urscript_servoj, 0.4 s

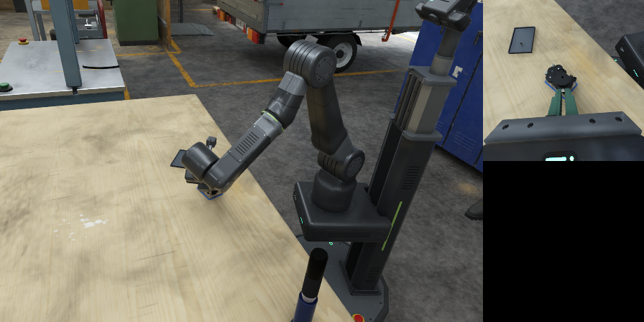R joints -34 40 85 -27 84 -37, 503 108 824, -11 -61 -78, -99 16 0, 6. Torso joints 280. Base. Camera 494 1000 1488, -8 -84 -54, -100 5 6
servoj([-0.5940, 0.6977, 1.4831, -0.4696, 1.4720, -0.6419])
rq_move(241)
set_torso([0.280])
set_base([0.000, 0.000, 0.0000])

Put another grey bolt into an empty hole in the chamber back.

servoj([-0.5937, 0.7041, 1.4861, -0.4700, 1.4639, -0.6379])
rq_move(255)
set_base([0.000, 0.000, 0.0001])
